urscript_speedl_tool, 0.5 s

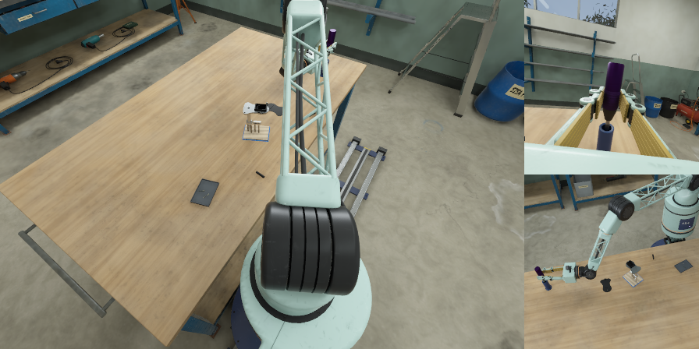R 364 648 1321, 67 0 74, 74 0 -67, 36. Base. Camera 825, 0 82 58, 100 0 0

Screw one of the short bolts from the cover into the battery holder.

speedl(in_tool([0.147, 0.000, 0.000, 0.00, 0.00, 0.00]), a=5)
rq_move(220)
set_base([0.000, 0.000, 0.000])
